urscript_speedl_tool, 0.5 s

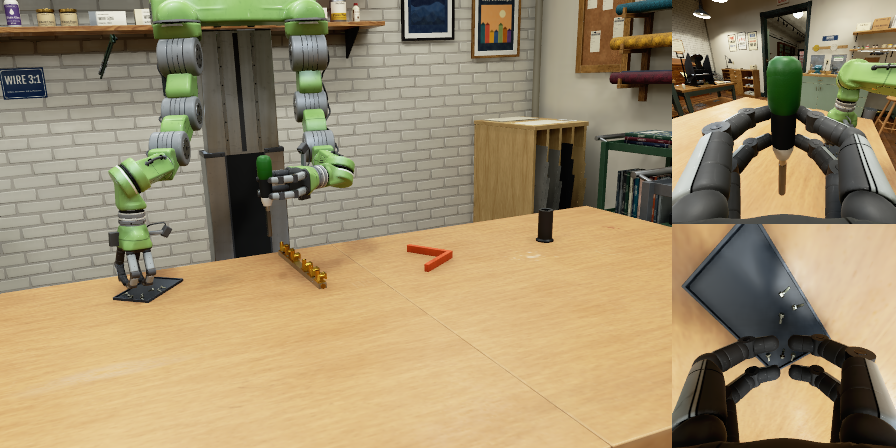R -488 456 1285, -6 100 -5, 62 0 -78, 8, tips 18 -12 131, 18 12 131, -18 12 131, -18 -12 131. L -171 246 1337, -66 -1 -75, -75 1 66, 22, tips 19 18 145, 18 -19 145, -18 -20 145, -18 18 145. Base. Camera 1242, -1 25 97, 100 5 0

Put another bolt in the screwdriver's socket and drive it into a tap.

speedl(in_tool([0.028, -0.004, 0.046, -0.01, 0.00, 0.04]), a=5) # right
rq_move(237) # right
set_thumb([0.000, 0.000, 0.000]) # right
set_index([0.000, 0.000, 0.000]) # right
set_middle([0.000, 0.000, 0.000]) # right
set_ring([0.000, 0.000, 0.000]) # right
speedl(in_tool([0.000, 0.000, 0.000, 0.00, 0.00, 0.00]), a=5) # left
rq_move(241) # left
set_thumb([0.000, 0.000, 0.000]) # left
set_index([0.000, 0.000, 0.000]) # left
set_middle([0.000, 0.000, 0.000]) # left
set_ring([0.000, 0.000, 0.000]) # left
set_base([0.000, 0.000, 0.000])
